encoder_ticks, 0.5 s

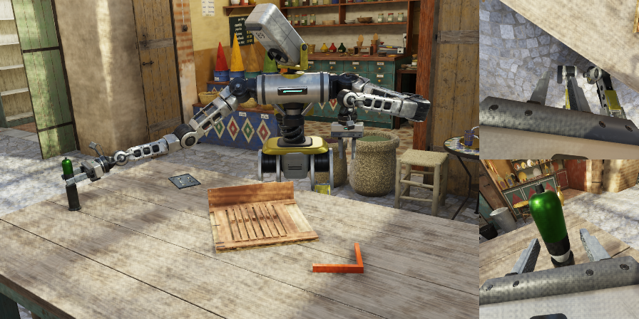R joints 29 47 28 36 -146 7 -14, 467 -830 122, 64 -75 -17, -76 -65 -1, 70. L joints 66 56 -63 131 84 -104 -120, 332 198 152, 2 0 -100, -20 -98 -1, 32. Torso joints 365. Base. Camera 1986 49 677, -94 -14 -30, -13 99 -6
2377,2581,2365,2455,386,2123,1889,70,2801,2680,1332,3537,3003,867,682,32,365,0,0,2048

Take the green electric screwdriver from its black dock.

2377,2587,2351,2448,399,2118,1890,25,2801,2678,1331,3537,3003,866,684,32,365,0,0,2048
